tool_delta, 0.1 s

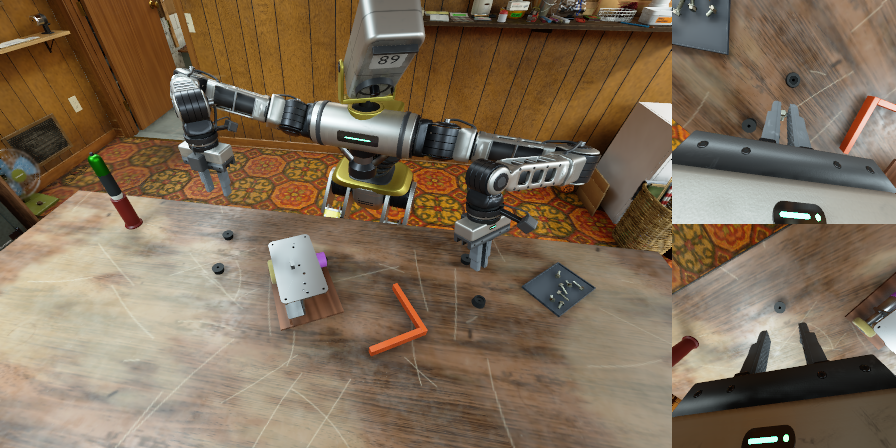R -298 462 630, 0 100 0, 94 0 -34, 41. L 318 541 452, 15 97 -21, -88 4 -47, 10. Base. Camera 635, 0 68 73, 100 1 0

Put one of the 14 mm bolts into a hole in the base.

R500500500 L480547485491512527490 B500500500
